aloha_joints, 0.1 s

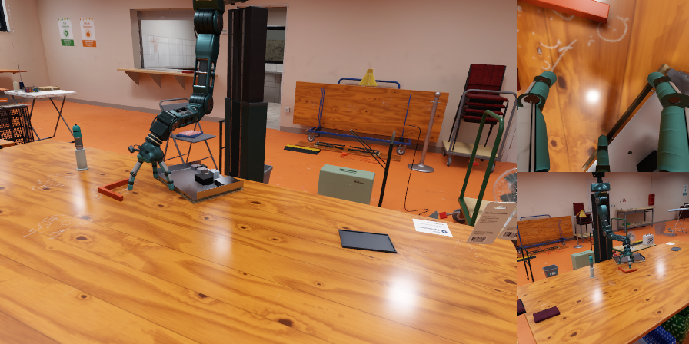R joints -36 7 83 -25 -56 -140, 428 200 23, 1 0 -100, -100 -6 -1, 148, tips 0 -84 153, 71 41 153, -73 42 152. Torso joints 750. Base. Camera 782 1357 494, -56 -76 -34, -81 58 5
[-0.621, 0.120, 1.444, -0.431, -0.983, -2.448, 1.00, 0.000, -0.084, 0.153, 0.071, 0.041, 0.153, -0.073, 0.042, 0.152, 0.750, 0.000, 0.000, 0.000]

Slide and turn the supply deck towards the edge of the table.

[-0.629, 0.082, 1.485, -0.452, -1.015, -2.388, 1.00, 0.000, -0.084, 0.153, 0.075, 0.043, 0.151, -0.073, 0.042, 0.152, 0.750, 0.000, 0.000, 0.000]
